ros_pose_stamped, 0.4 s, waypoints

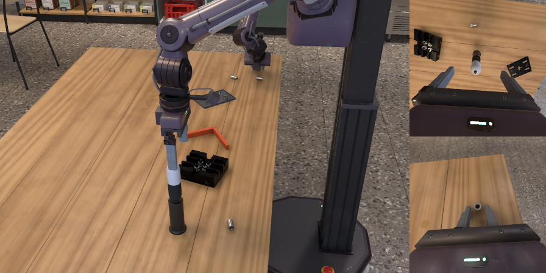R 250 -491 21, 0 -71 -71, -100 0 0, 31. L 378 559 262, 0 0 -100, 0 100 0, 110. Base. Camera 145 1476 896, 15 -83 -53, -99 -16 -3
right_pose: {position: {x: 0.2497, y: -0.4913, z: 0.0214}, orientation: {x: 0.653, y: -0.653, z: 0.269, w: 0.272}}
right_gripper: {position: 0.0311}
left_pose: {position: {x: 0.3776, y: 0.5588, z: 0.2620}, orientation: {x: 0.000, y: 1.000, z: -0.001, w: 0.000}}
left_gripper: {position: 0.1100}
base: {forward: 0.0000, left: 0.0000, turn_left: 0.000}

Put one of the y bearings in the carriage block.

right_pose: {position: {x: 0.2491, y: -0.4925, z: 0.0197}, orientation: {x: 0.653, y: -0.653, z: 0.269, w: 0.272}}
right_gripper: {position: 0.0001}
left_pose: {position: {x: 0.3777, y: 0.5592, z: 0.2617}, orientation: {x: 0.000, y: 1.000, z: -0.002, w: 0.000}}
base: {forward: 0.0000, left: 0.0001, turn_left: 0.000}
